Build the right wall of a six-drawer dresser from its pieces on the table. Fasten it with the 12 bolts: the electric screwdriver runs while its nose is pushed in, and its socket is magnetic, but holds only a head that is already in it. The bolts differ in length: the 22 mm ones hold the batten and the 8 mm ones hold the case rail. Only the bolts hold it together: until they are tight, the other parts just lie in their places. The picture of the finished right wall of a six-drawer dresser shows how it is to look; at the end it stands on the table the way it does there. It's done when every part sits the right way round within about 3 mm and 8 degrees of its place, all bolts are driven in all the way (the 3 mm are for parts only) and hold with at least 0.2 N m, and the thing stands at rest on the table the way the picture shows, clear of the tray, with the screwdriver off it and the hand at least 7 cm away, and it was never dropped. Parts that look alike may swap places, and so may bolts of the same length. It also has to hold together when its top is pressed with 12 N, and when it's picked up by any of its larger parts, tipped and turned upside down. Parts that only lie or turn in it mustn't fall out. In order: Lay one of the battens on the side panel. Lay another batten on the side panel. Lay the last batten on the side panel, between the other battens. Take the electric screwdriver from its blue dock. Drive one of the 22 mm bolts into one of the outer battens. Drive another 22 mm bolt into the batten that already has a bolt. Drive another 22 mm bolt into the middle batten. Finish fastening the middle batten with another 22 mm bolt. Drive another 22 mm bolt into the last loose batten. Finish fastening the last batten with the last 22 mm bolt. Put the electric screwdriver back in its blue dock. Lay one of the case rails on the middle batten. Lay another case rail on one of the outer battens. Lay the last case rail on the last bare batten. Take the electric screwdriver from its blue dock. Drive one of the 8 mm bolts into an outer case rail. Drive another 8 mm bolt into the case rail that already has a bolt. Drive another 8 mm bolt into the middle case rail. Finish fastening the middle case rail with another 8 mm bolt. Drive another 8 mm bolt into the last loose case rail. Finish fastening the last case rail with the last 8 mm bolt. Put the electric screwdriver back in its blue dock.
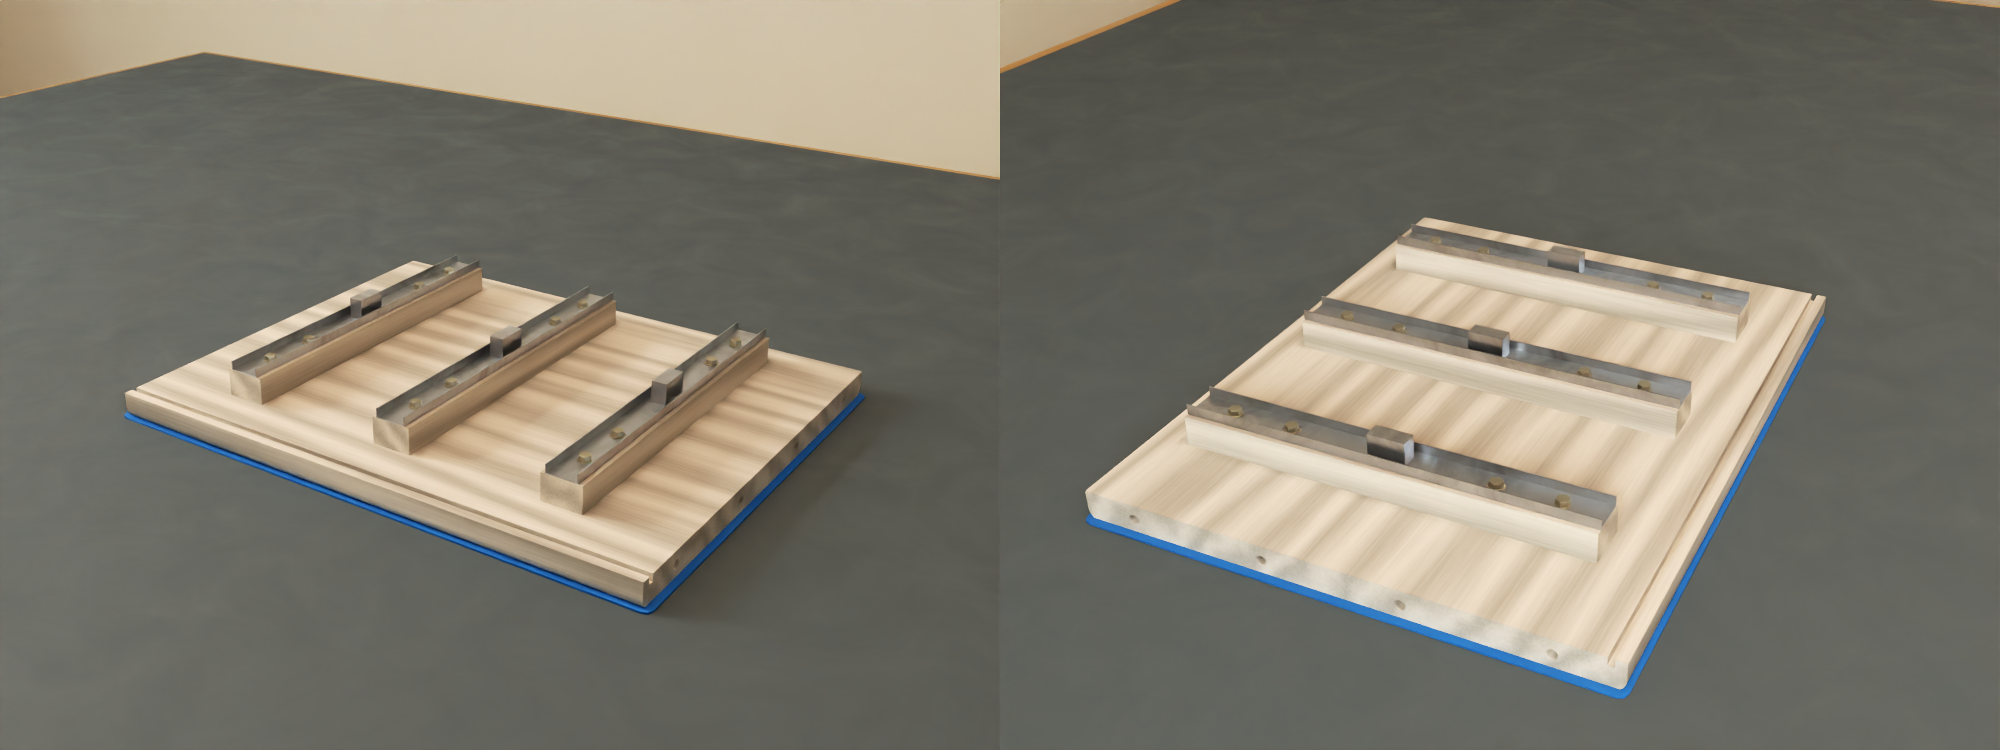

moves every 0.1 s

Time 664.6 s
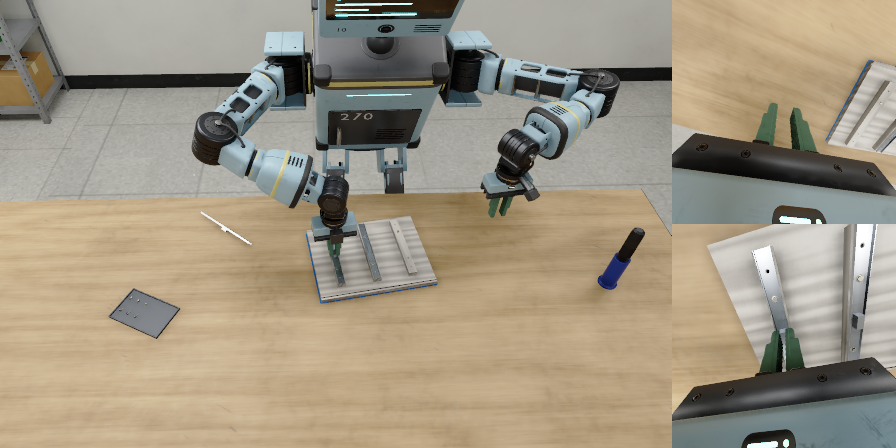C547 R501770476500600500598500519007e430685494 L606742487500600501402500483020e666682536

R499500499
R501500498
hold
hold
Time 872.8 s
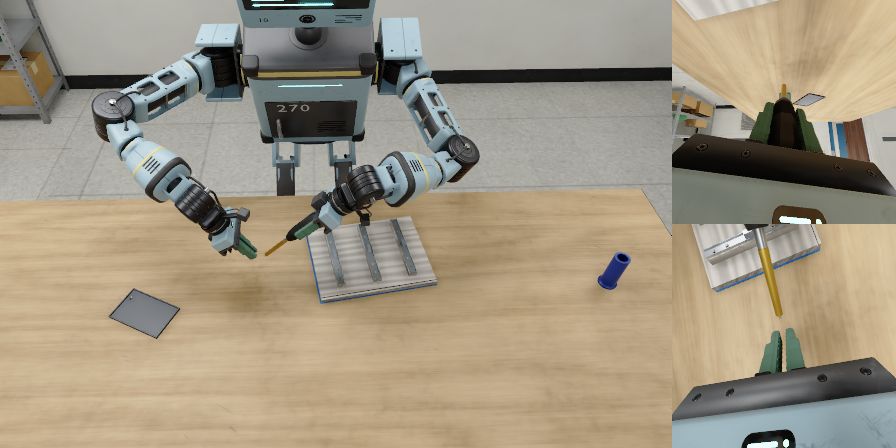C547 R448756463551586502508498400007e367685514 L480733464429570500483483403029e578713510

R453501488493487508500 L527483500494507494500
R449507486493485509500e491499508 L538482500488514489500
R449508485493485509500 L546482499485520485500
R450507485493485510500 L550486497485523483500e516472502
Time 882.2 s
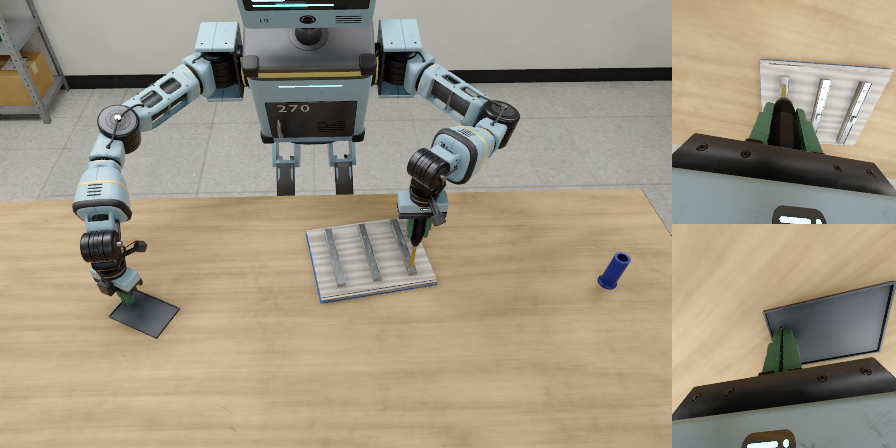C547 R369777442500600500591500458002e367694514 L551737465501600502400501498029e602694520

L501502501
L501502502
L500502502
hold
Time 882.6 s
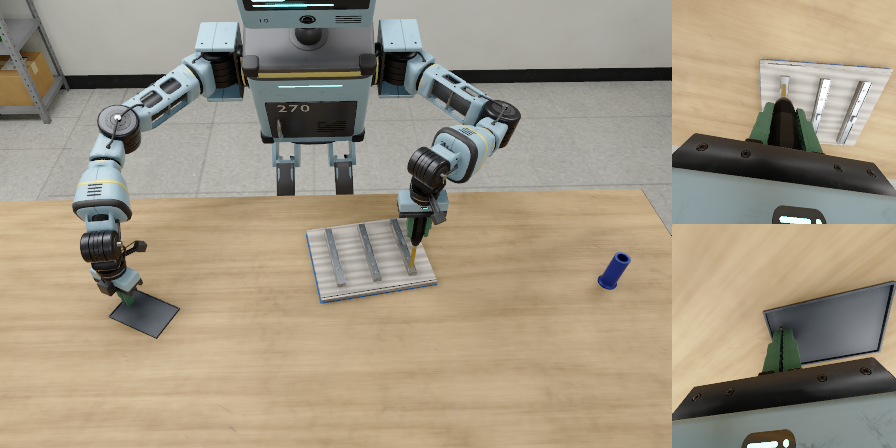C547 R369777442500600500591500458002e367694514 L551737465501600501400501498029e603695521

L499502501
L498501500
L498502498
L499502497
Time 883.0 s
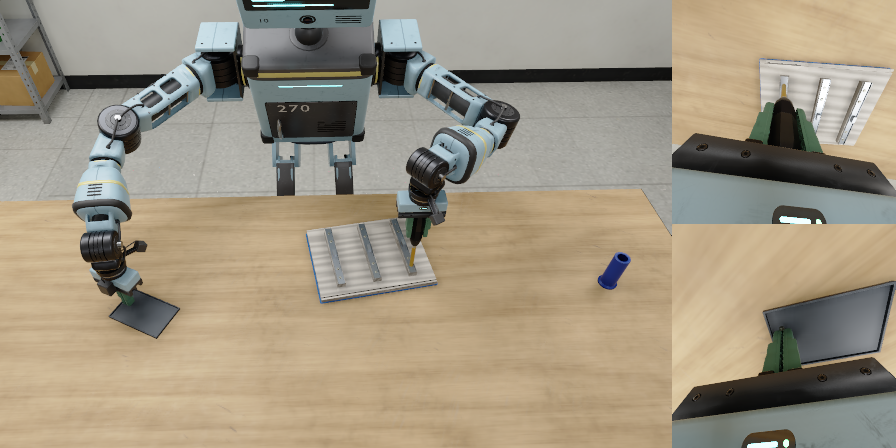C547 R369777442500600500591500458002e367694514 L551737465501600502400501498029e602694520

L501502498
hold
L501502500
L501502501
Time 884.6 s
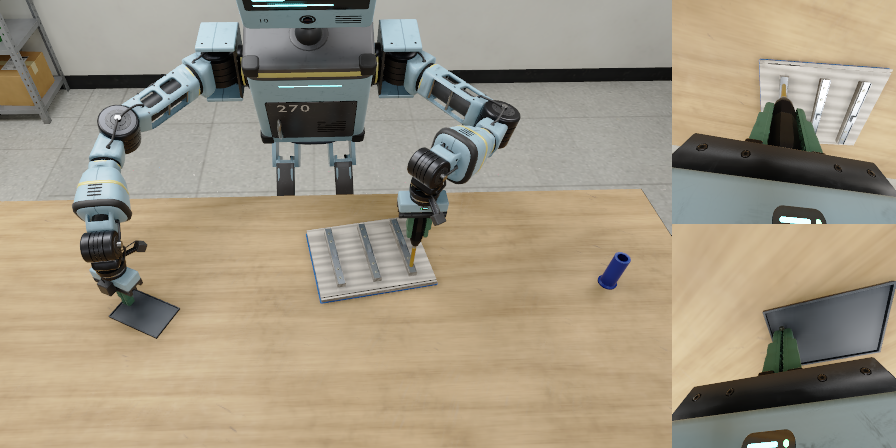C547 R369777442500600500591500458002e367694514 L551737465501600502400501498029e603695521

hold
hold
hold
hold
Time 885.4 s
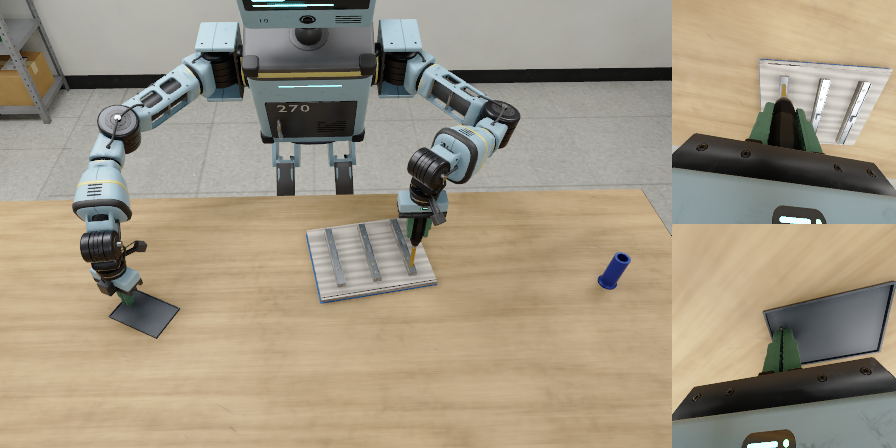C547 R369777442500600500591500458002e367694514 L551737465501600502400501498029e603695521

L501502500
L501503500
hold
L501503500
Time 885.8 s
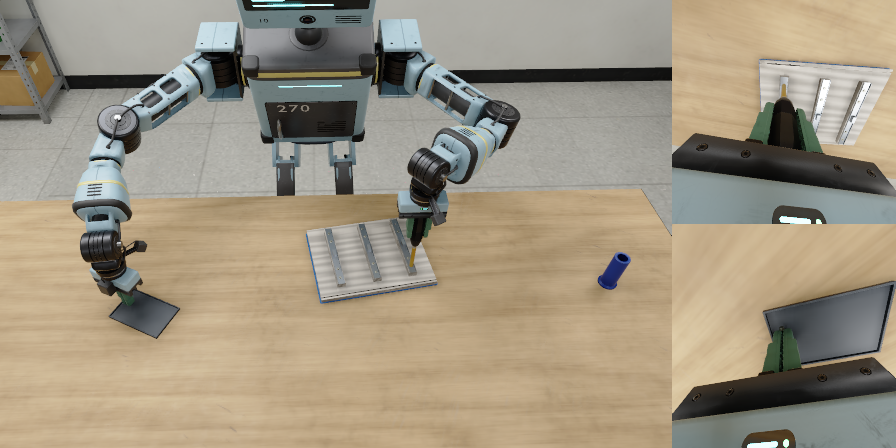C547 R369777442500600500591500458002e367694514 L551737465500600502400500498029e603695521

L501504500
hold
hold
hold
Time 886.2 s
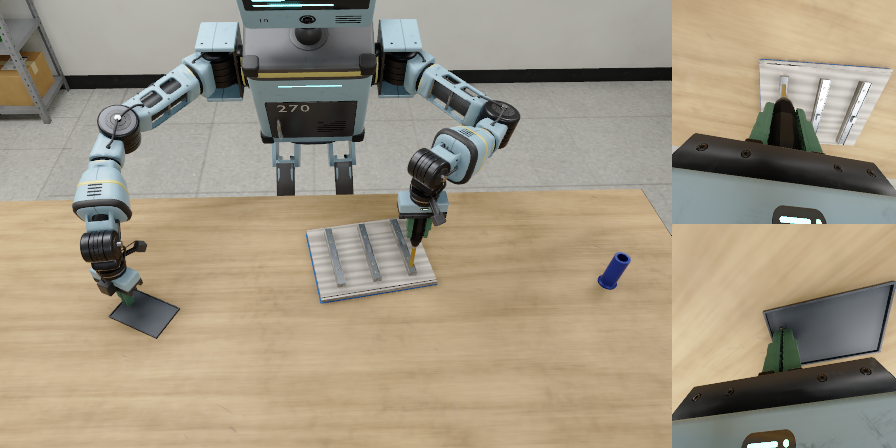C547 R369777442500600500591500458002e367694514 L551738465500600502400500498029e603695521

hold
L501504500
hold
hold
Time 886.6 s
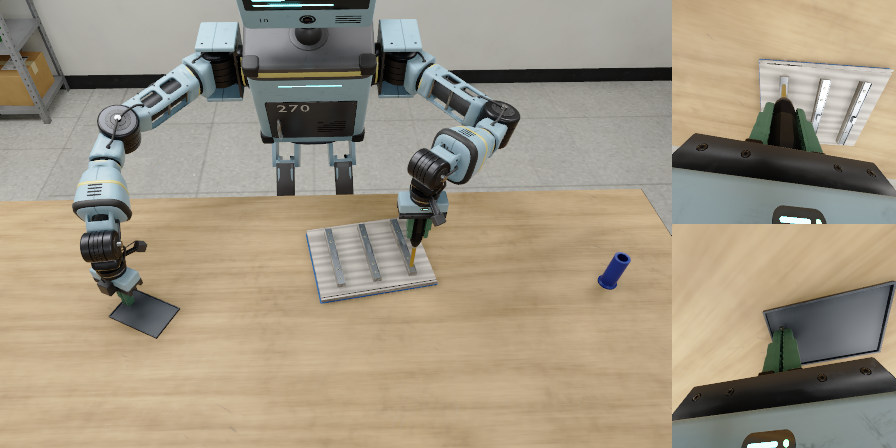C547 R369777442500600500591500458002e367694514 L551738465500600502400500498029e603695521

hold
hold
hold
Le494523500
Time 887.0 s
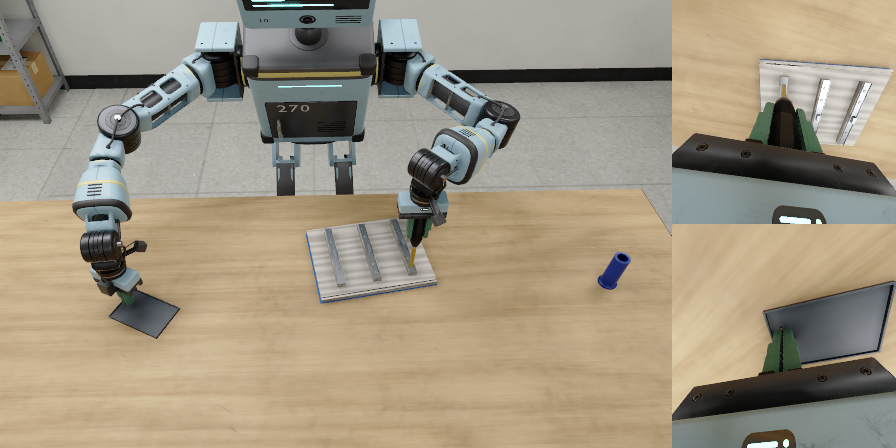C547 R369777442500600500591500458002e367694514 L551738465500600502400500498029e603695521

L501504500
hold
hold
hold
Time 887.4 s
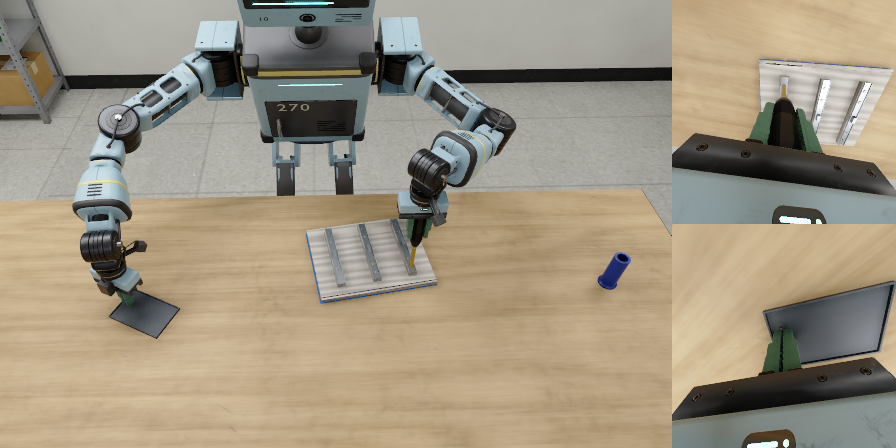C547 R369777442500600500591500458002e367694514 L551738465500600502400500498029e601701521

R501496500
R502485501
R511474504501505497500
R526470508502511492500
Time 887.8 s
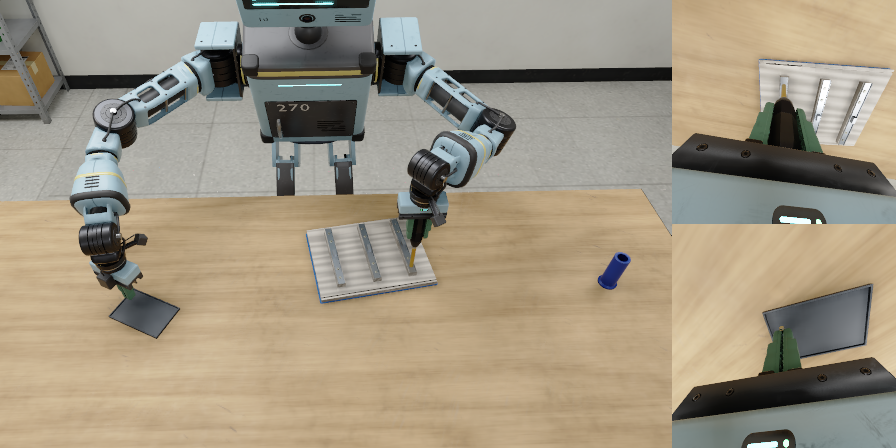C547 R373770444503600501588498453002e365691515 L551738465500600502400501498029e601701521

R537471511502515489500e489483509
R542474512502517488500
R546478513504518488500
R547483512505519487500
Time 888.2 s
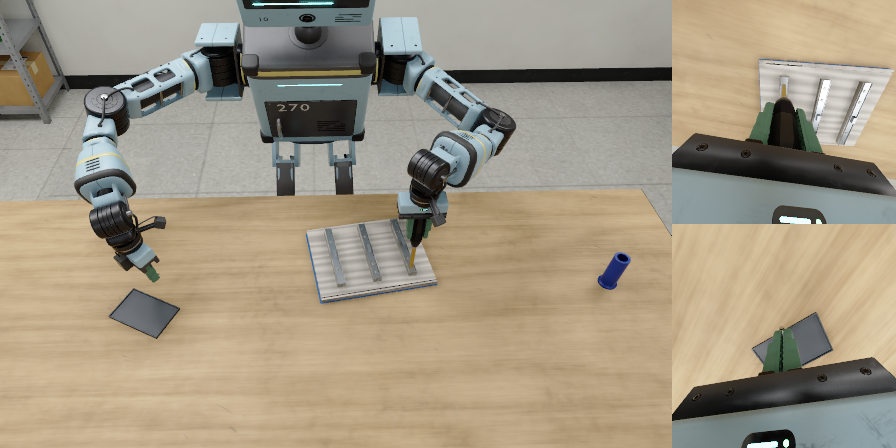C547 R392759449520598502572486432002e361685520 L551738465501600502400501498029e601701521

R549488511506519486500 L501504500
R549491513506519486500e496499504
R551495515507518486500
R553497516508518486500
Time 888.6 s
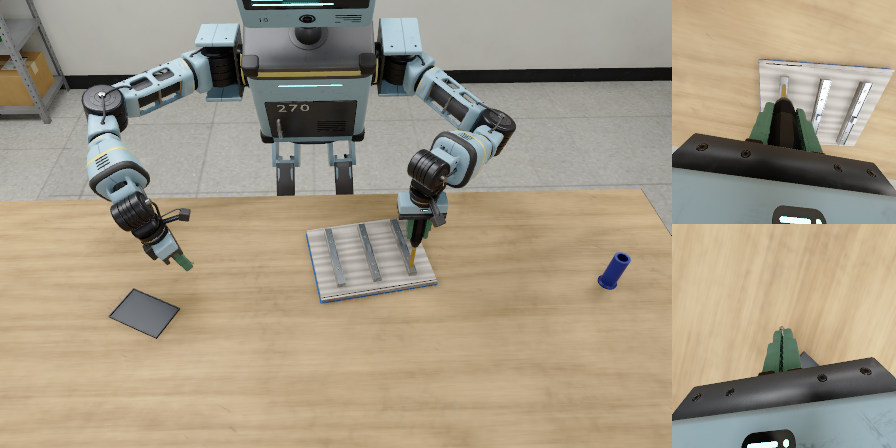C547 R413756455540591503547482414002e359685521 L551738465501600502400501498029e601701521

R553501515509518486500
R549505513510518487500e503506497
R548509514511517486500
R546510514511516487500
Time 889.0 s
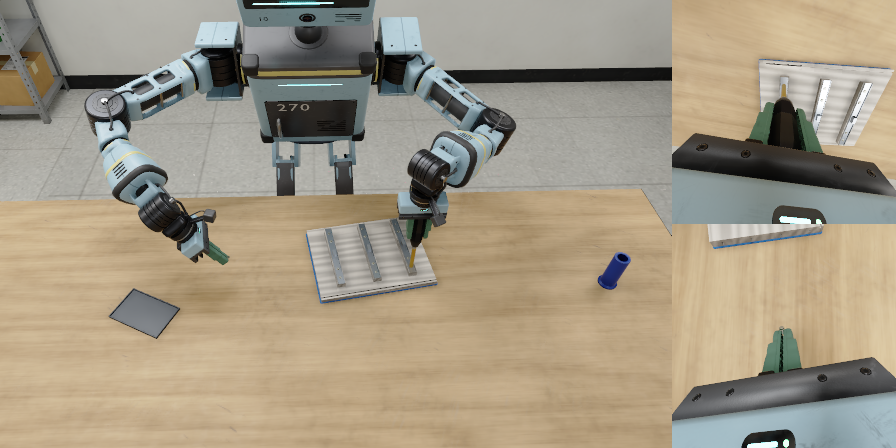C547 R435758461558581503520490403002e360688520 L551738465500600502400500498029e601700521

R543511512511514488500 L501504500
R539510509509512490500
R531510507507508493500e508507493
R522507504503504496500
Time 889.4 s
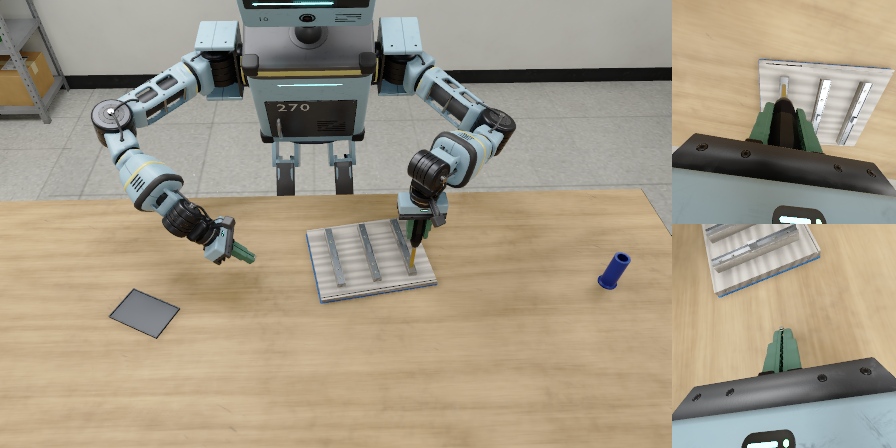C547 R450762464568573503504501400002e363693518 L551738465500600502400500498029e601701521

R514503502
hold
R501500500500500500500
hold
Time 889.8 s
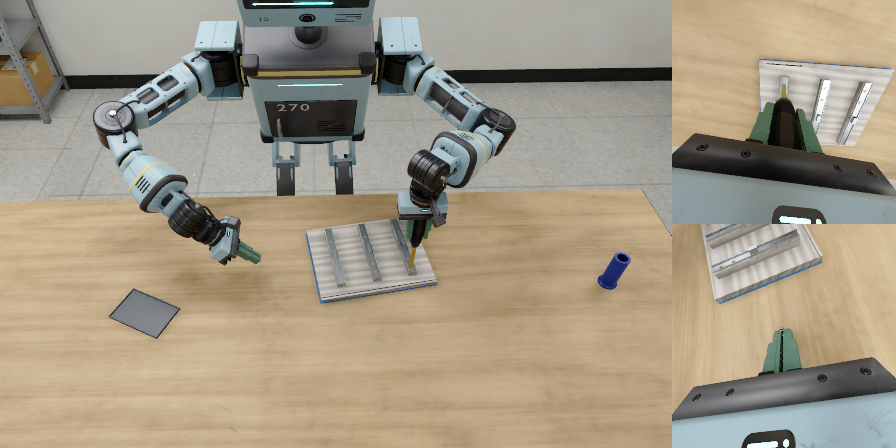C547 R452762465569572503503500400002e365693516 L551738465500600502400501497029e601701521

L501504500
hold
hold
hold
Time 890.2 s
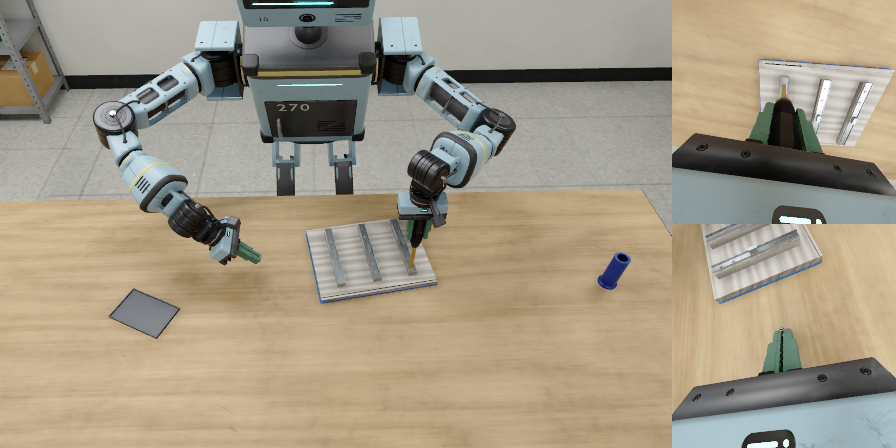C547 R452762465569572503503500400002e365693516 L551738465500600502400500498029e601701521

hold
hold
hold
hold
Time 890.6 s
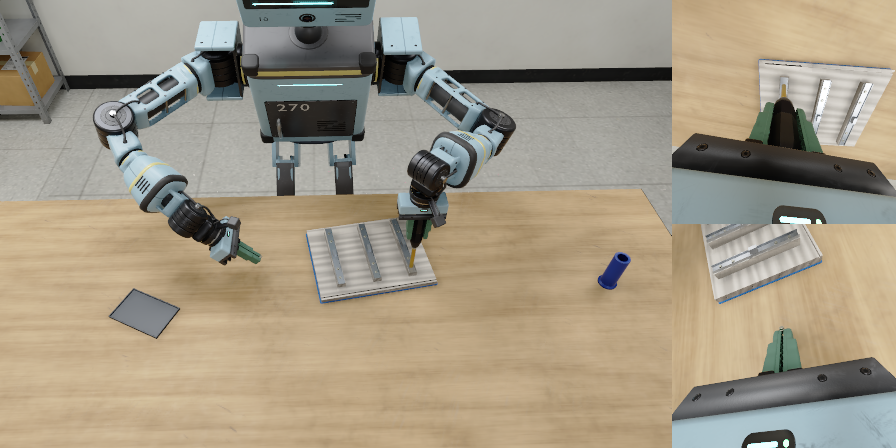C547 R452762465569572503503500400002e365693516 L551738465500600502400500498029e601701521

hold
hold
hold
hold
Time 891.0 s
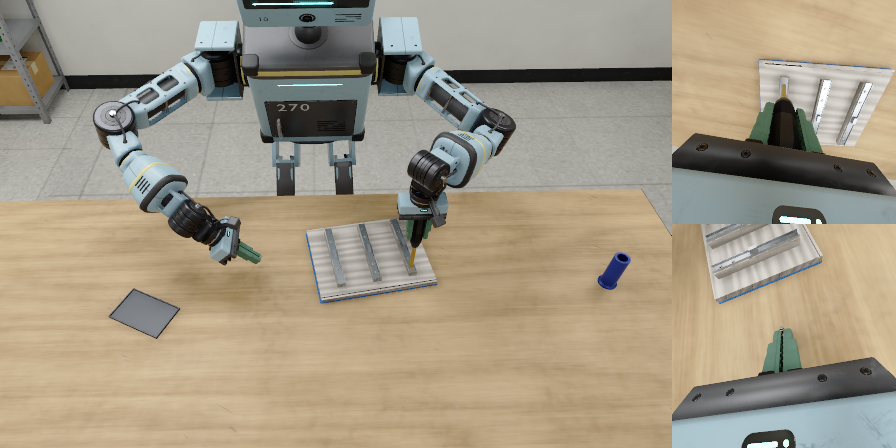C547 R452762465569572503503500400002e365693516 L551738465500600502400501498029e601701521

hold
hold
hold
hold
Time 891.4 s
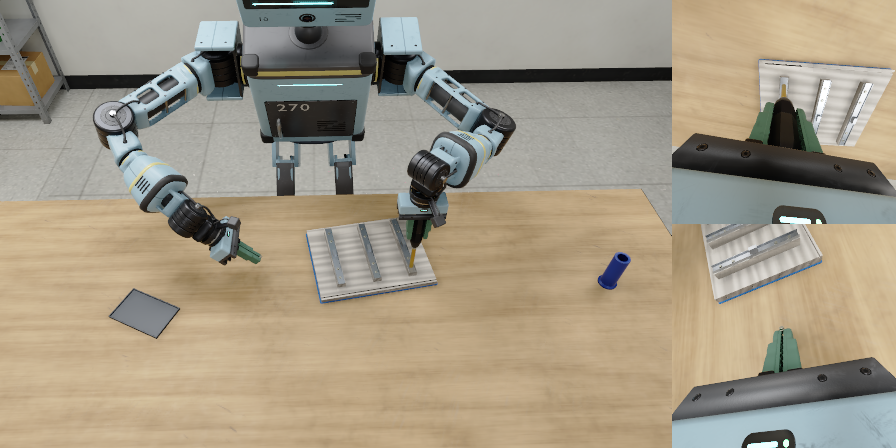C547 R452762465569572503503500400002e365693516 L551738465500600502400501498029e601701521

hold
hold
hold
L501503500
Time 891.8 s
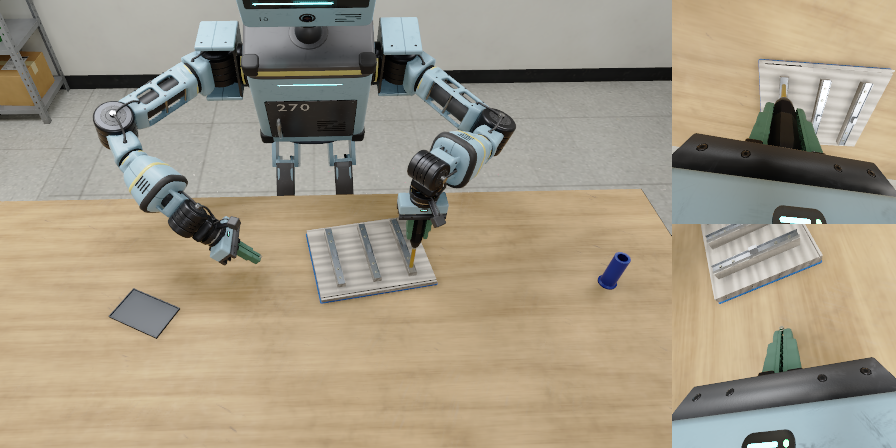C547 R452762465569572503503500400002e365693516 L551738465500600502400501498029e601701521

L501495500e501494499
L500483500e502484498
L492472500500500502500e500476496
L480464501499500506500e497474494
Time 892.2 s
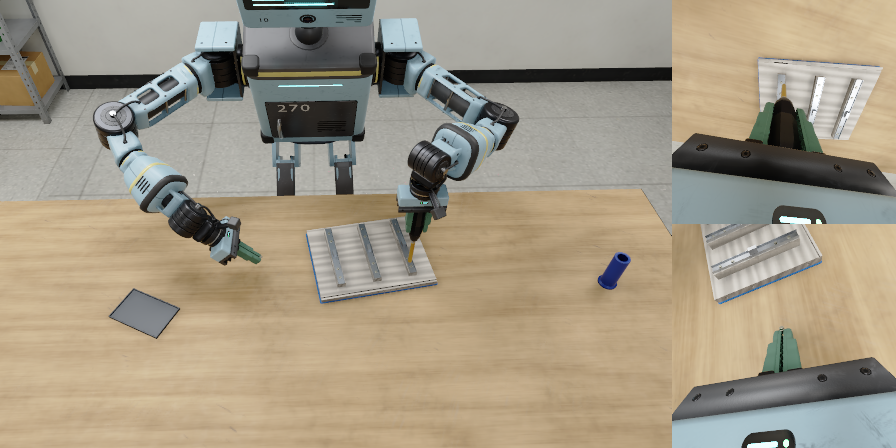C547 R453762464569572503503500400002e364693516 L549730465498600502400498498029e601695520

R499501500 L466474501500500510500
L453486499500500515500
L447496498500500517500
L447500499499500517500e486510491
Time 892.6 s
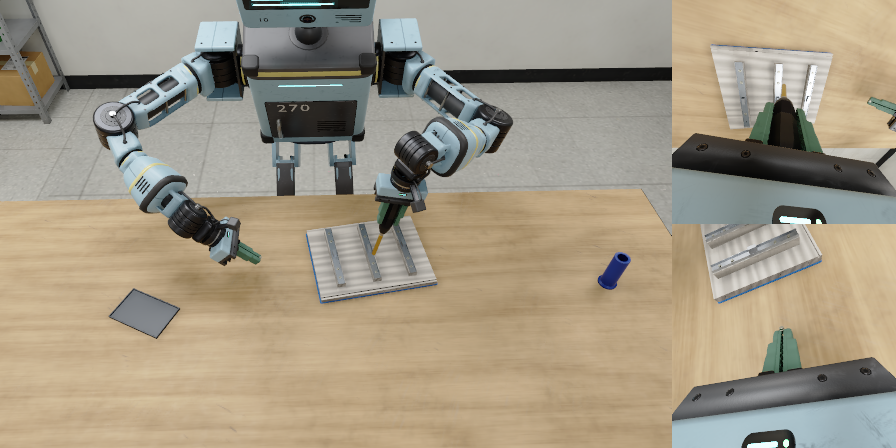C547 R452762464569572503503500400002e364693516 L529725465477597502403477498029e596694515

L447502500499500517500
L446503501499500517500
L446505500500500517500
L447505499499500517500
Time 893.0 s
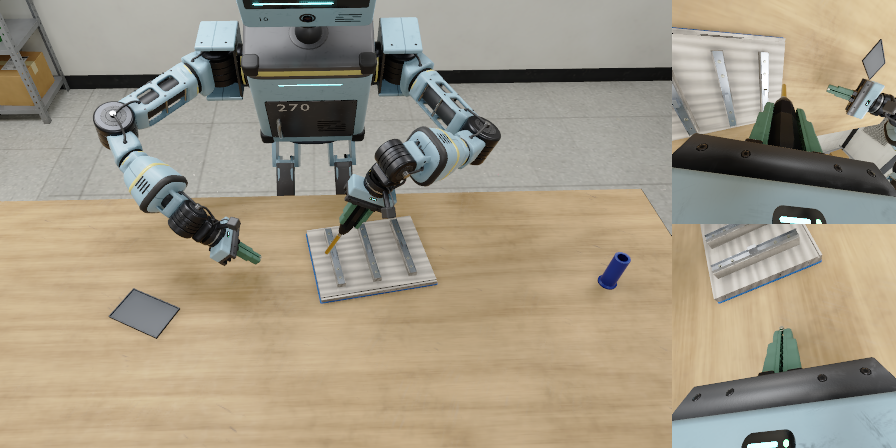C547 R452762464569572503503500400002e365693516 L506727465454589501411454498029e589700512

L447507500499500517500
L448507502499500517500
L452508501499500516500
L460508500499500513500
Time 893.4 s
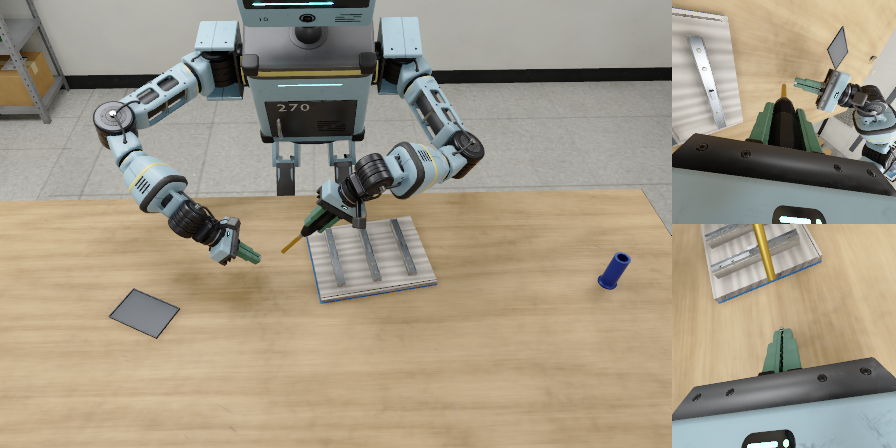C547 R452762464569572503503500400002e365693516 L485730465435576500424435498029e581710510

L470509499500500509500
L480510499
L490507499
L497503500500500501500
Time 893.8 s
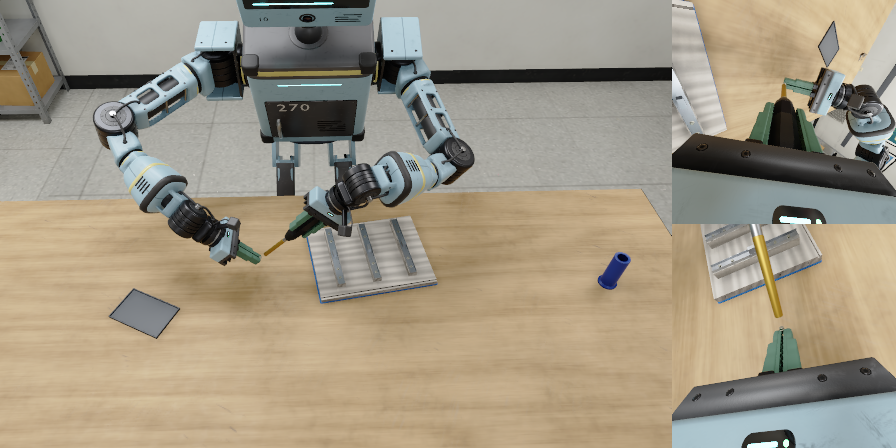C547 R452762464569572503503500400002e365693516 L477733465431572500428431498029e575715509

hold
hold
hold
hold
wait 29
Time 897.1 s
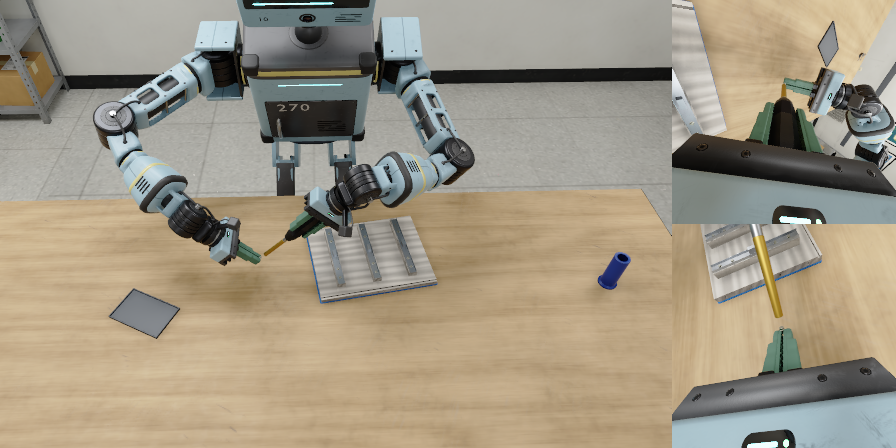C547 R452762464569572503503500400002e365693516 L477734465430572500428430498029e575716510

R503497500
R506495500
R506495500
R504496501
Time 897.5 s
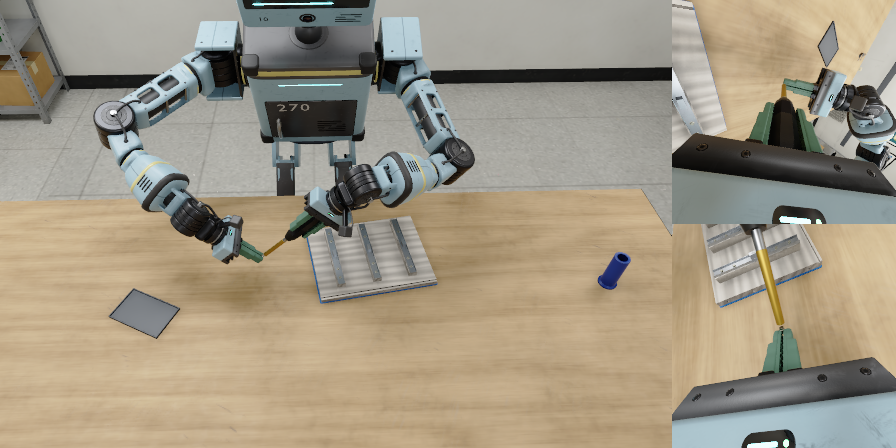C547 R454760464569572503503500400002e365693516 L477734465430572500428430498029e575716510

R503497501501501500500
R502497500
R502498500500500500500
R501499501
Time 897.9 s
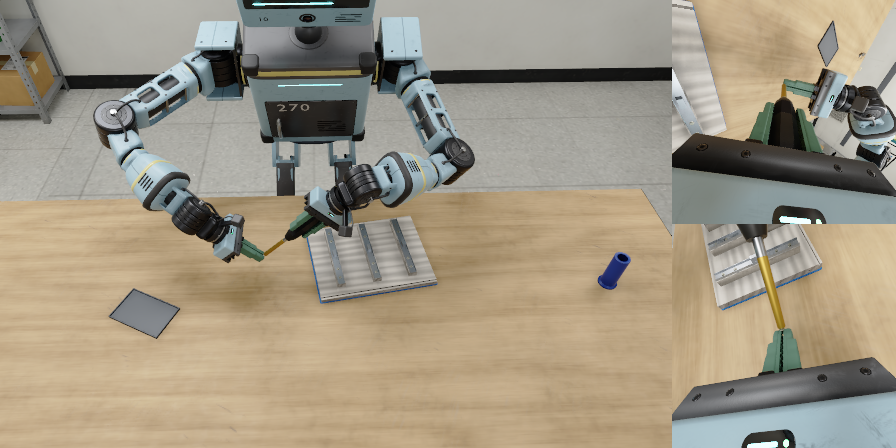C547 R455760465569573503503501400002e366692515 L477733465430571501429430498029e575716510

R502500500
R502500498
R502500499500500501500
R502500501500500502500
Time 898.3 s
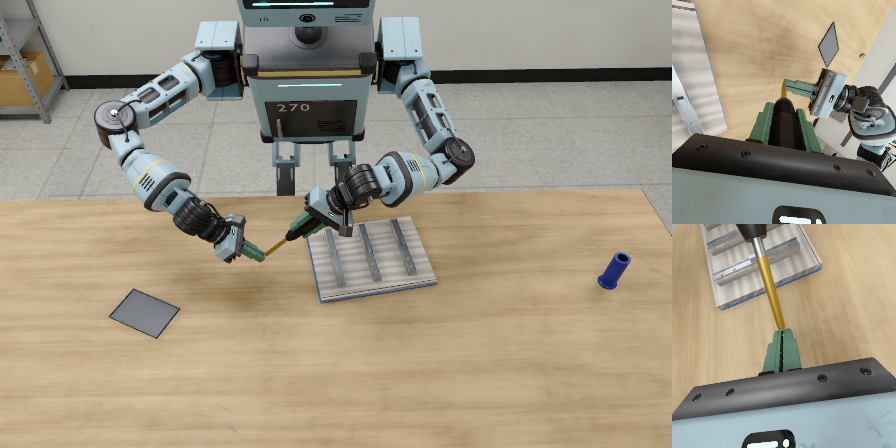C547 R456760464568573503503501400002e366692515 L478733465431572500428431498029e576715510

R501499501499500505500 L499500500503496501500
R501498500499500509500 L498500500508491501500
R501497500500500511500 L498500500514485501500
R501497500500500511500 L498500500520480502500
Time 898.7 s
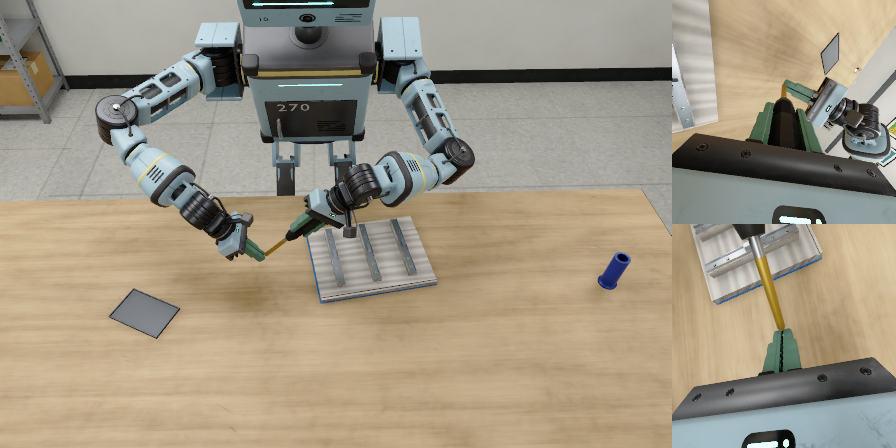C547 R455760464557582502502501400002e369686512 L478733465430572500430433476029e575715510

R501497500500500507500 L498501500523477502500
R502497501 L499501500524475502500
L499502501525475502500
L499502501525475502500e503501501
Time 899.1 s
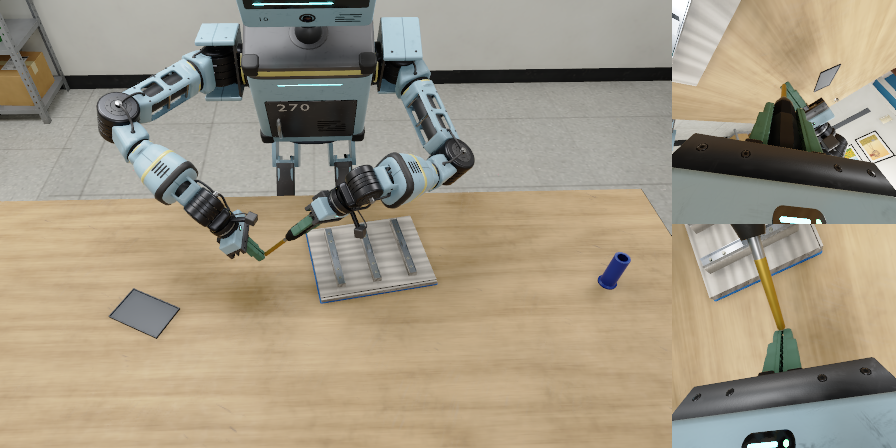C547 R455759464553585502502501400002e371683511 L478734464429570501448449432029e576716510

L499502500525474501500
L499502500525475501500
L500501500522477501500
L500501501519480501500
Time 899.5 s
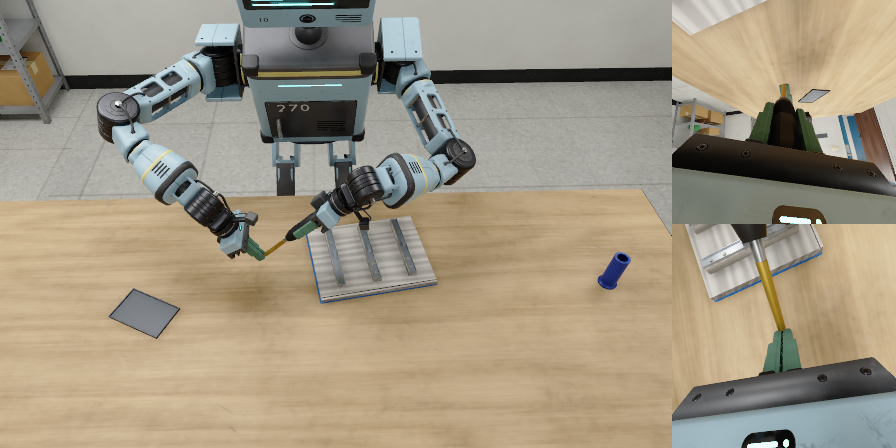C547 R455759464553585502502501400001e371684511 L478734464428570500477477405029e577717510

L499500501511488501500
L499500500504495500500
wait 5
L499501500
hold
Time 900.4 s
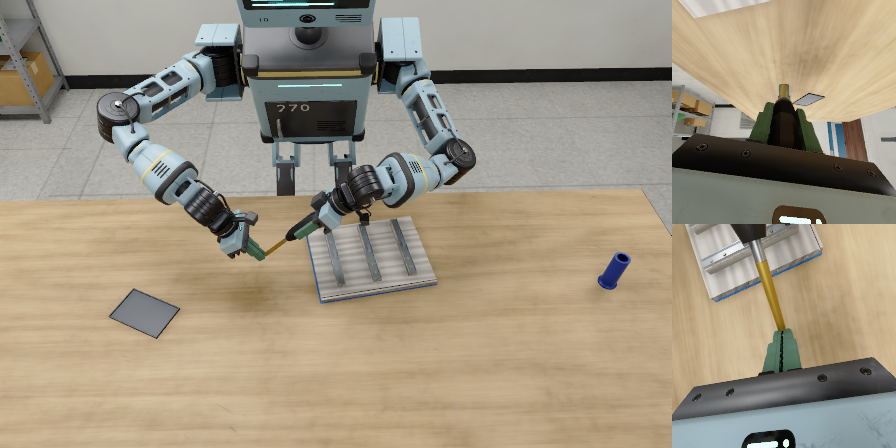C547 R455759464553585502502501400002e371684511 L478734465428570500484484403029e577717510

hold
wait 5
R501500500500499499514
R501500500500499499507
R500500501500500500500
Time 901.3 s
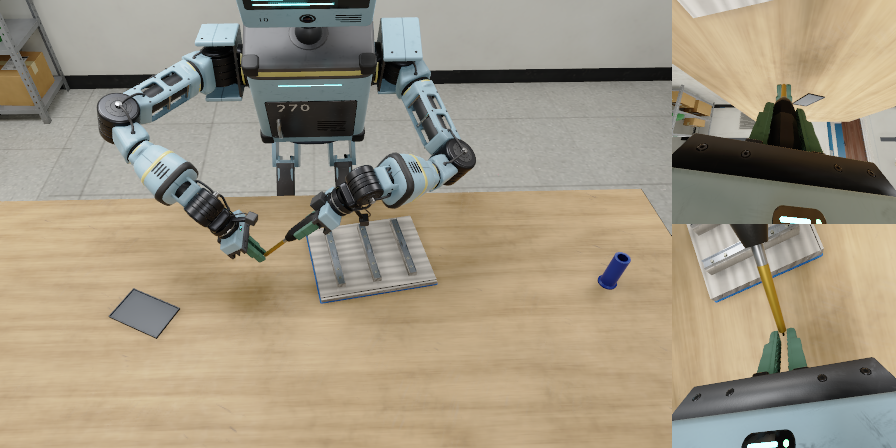C547 R455759464554584502503501400010e371684511 L478734465428570499485483403029e577717511

hold
hold
R494493502500500501500
R486484504500500502500e491486508 L501499500
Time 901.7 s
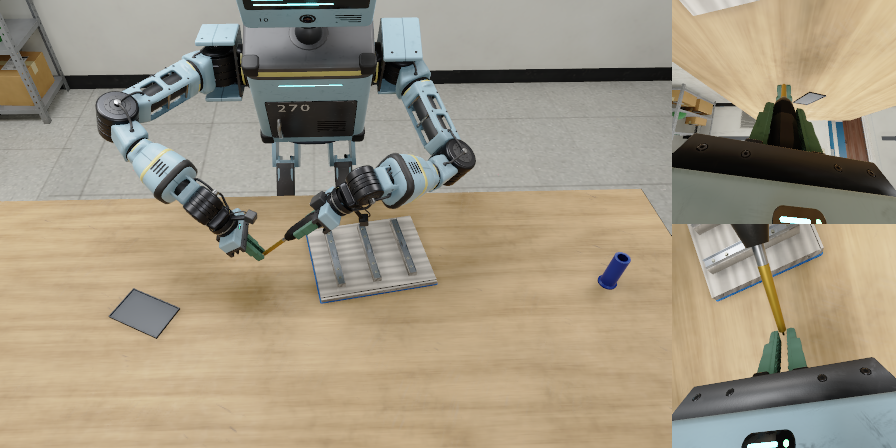C547 R454757465553585502503501400009e370683511 L478734465427569501484484403029e577717511

R475481512500500507500 L509496501498501498500
R466485522500500513500 L518488504496504497500
R460488527500500517500 L530485512492510492500
R457486528500501518500 L539483518487516487500
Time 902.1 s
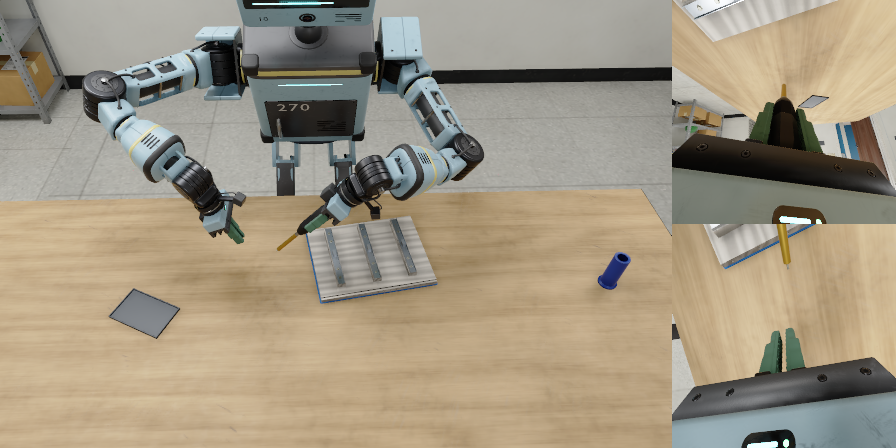C547 R439751474536593501502501400007e363673519 L487730468434575500472477407029e581713512

R456486529500501518500 L544485523485521484500
R457488530500500518500e482491524 L545487526485523483500
R460489527500500517500e482501522 L545489528486525483500e526477509
R464490523500501516500 L546490528488526483500
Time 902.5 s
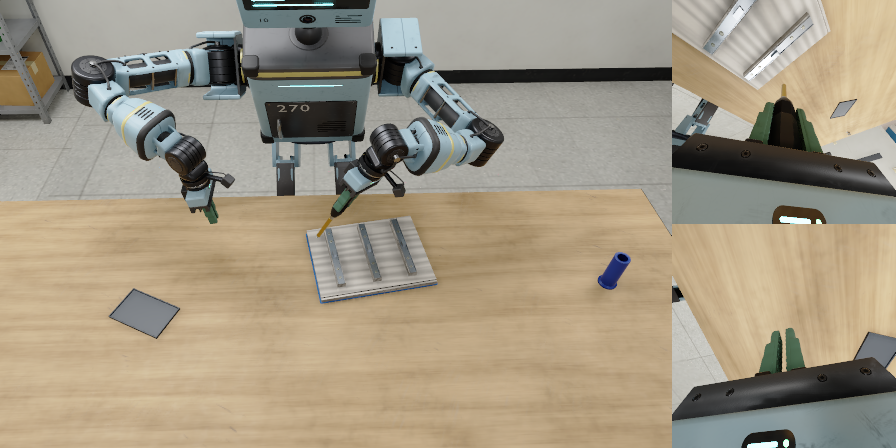C547 R421746486512599500501500400007e355670529 L507725479456590501437469429029e593704515

R472491516500501512500 L546492528490526483500
R479494512501500509500 L547496530491527483500
R488496507501500505500 L549500529493529483500
R496498502500500502500 L549503528495529483500
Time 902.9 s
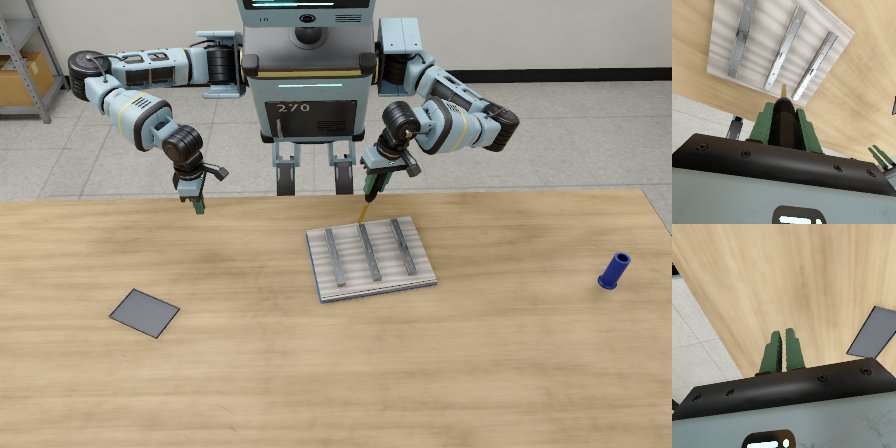C547 R413743490501600500500500400007e351669534 L527724492480598502408482465029e603698521

L545504525497526484500e522483519
R500500500 L540503521498523485500e520480519
Re500502500 L530504516499517489500
L519506510499511493500e509497510
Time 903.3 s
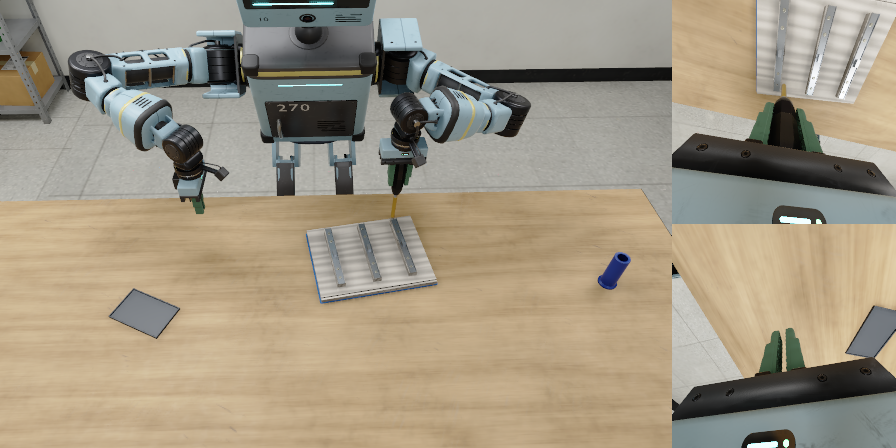C547 R413744490501600501501501400007e351669534 L542726500499600502400499494029e611692529

L509506506500506497500
hold
hold
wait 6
L500499500
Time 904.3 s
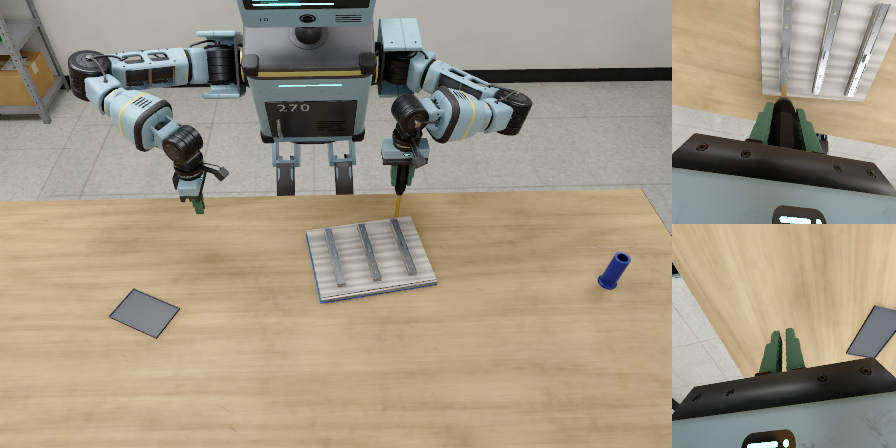C547 R413743490501600500501500400007e351669534 L544727501501600502400501497029e612692530

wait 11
L500503502
L500509505
L500513506
L501513506
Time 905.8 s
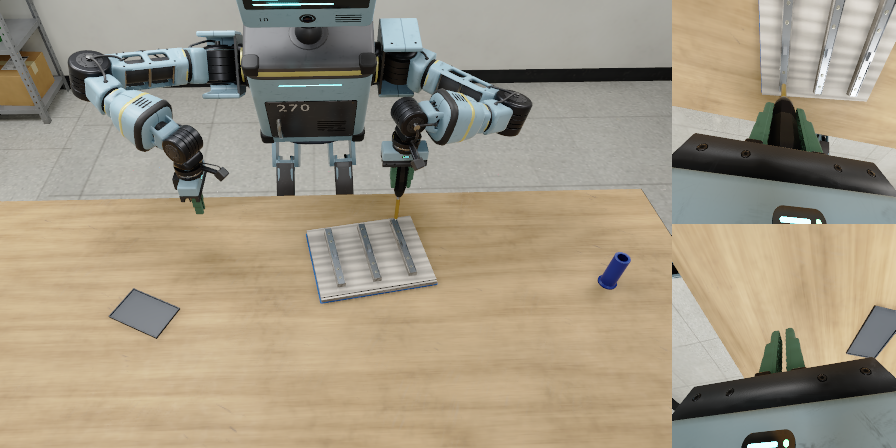C547 R413743490501600500501500400007e351669534 L543731502501600502400501497029e613693532

L501511504
L500509502
L500506501
L500504501
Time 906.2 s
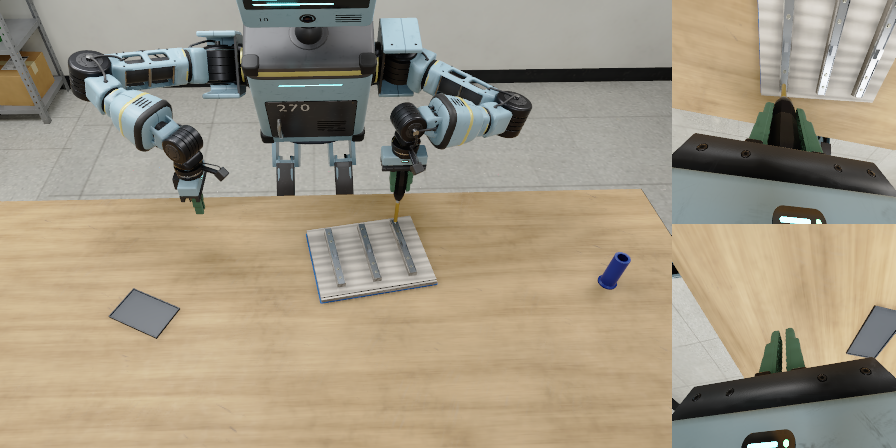C547 R413743490501600500501500400007e351669534 L544735504501600502400501497029e613695533

L500503501
L500503501
hold
L500501500
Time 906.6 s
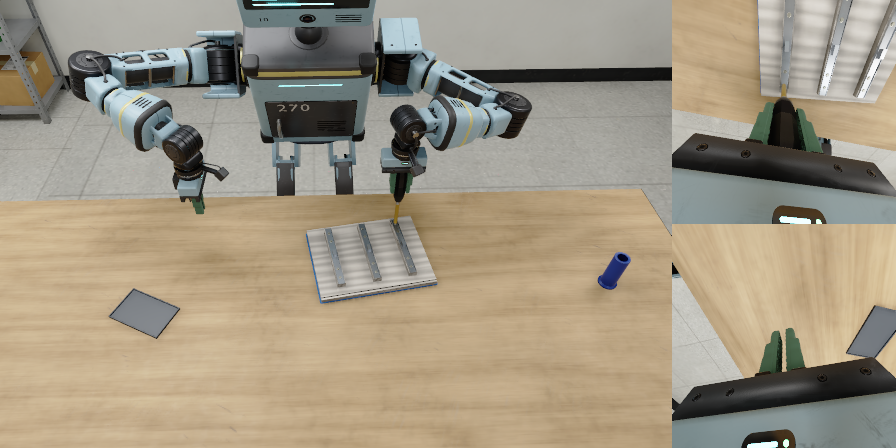C547 R413743490501600500501500400007e351669534 L544736504501600502400501497029e614696533

hold
hold
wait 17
L500500500
L500502500
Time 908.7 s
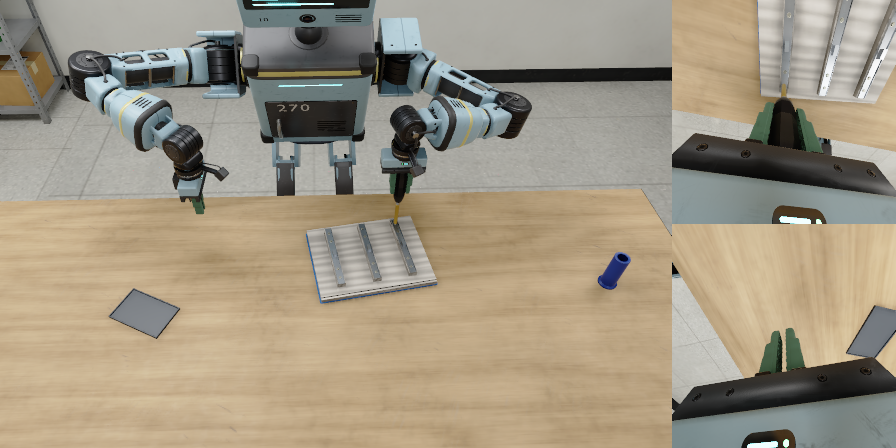C547 R413743490501600500501500400007e351669534 L544737504501600502400501497029e614696533

L500503500
L500503500
L500504500
hold
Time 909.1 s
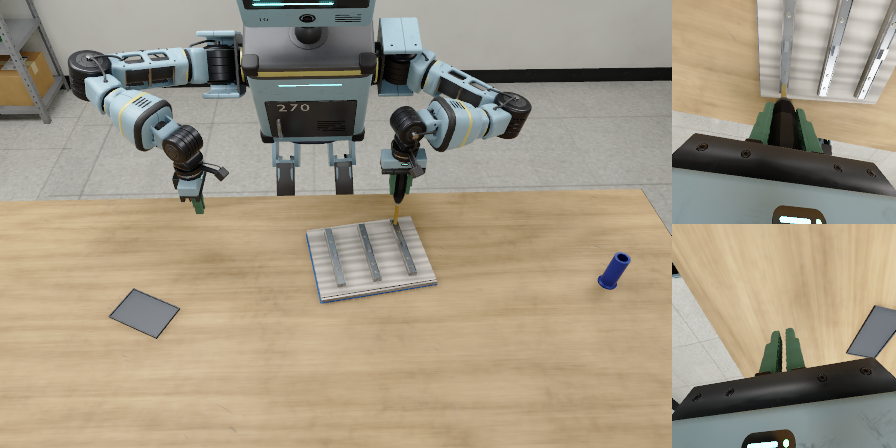C547 R413743490501600500501500400007e351669534 L544737504501600502400501497029e614697533

hold
hold
hold
hold
